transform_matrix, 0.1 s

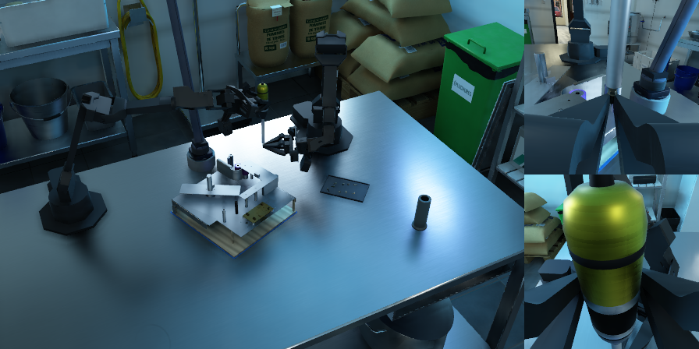R 194 162 326, -12 93 -34, 99 13 1, 34. L 200 164 155, -44 -89 -14, -90 44 1, 3. Camera 1635 -504 1308, -71 32 -63, 42 91 -1
right matrix: -0.048 0.992 -0.116 0.194 0.341 0.125 0.932 0.162 0.939 0.005 -0.344 0.326; gripper: 0.034
left matrix: -0.052 -0.896 -0.441 0.200 -0.130 0.443 -0.887 0.164 0.990 0.011 -0.140 0.155; gripper: 0.003

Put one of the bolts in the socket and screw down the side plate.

right gripper: 0.029
left matrix: -0.057 -0.896 -0.440 0.200 -0.127 0.443 -0.887 0.164 0.990 0.005 -0.139 0.157; gripper: 0.002
